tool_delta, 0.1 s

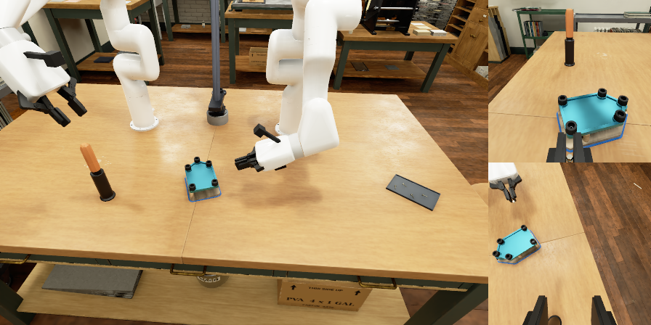R -398 306 545, 54 82 -19, -33 0 -95, 40. L 3 529 631, -93 36 -3, -3 0 100, 6. Camera 1427, 0 64 77, 100 -1 0

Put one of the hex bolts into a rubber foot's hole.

R500500500500500500500 L501501546501518500494
